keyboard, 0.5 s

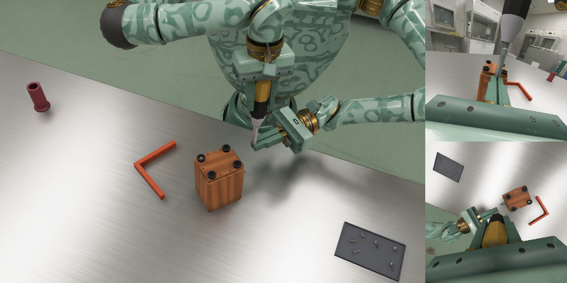R 102 631 618, 2 99 -13, -97 -1 -25, 33. L 108 780 624, -89 4 -45, -45 1 89, 2. Base. Camera 933, 0 78 63, 100 0 0

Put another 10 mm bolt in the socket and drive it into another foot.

R> r7 x33 L> w1 j1 x2
